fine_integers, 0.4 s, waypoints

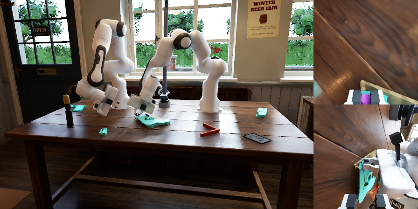R 381 -259 108, -43 74 -51, -37 37 85, 24. L 332 -132 36, 25 -41 -88, -54 70 -48, 11. Camera 1712 312 474, -95 -21 -25, -21 98 -2
38087,-25939,10770,8341,-24398,-14337,2430,33164,-13227,3563,-9331,27901,-7287,1147

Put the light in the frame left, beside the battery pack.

38083,-25938,10773,8340,-24398,-14338,2429,33120,-13320,3347,-9335,27901,-7287,2647
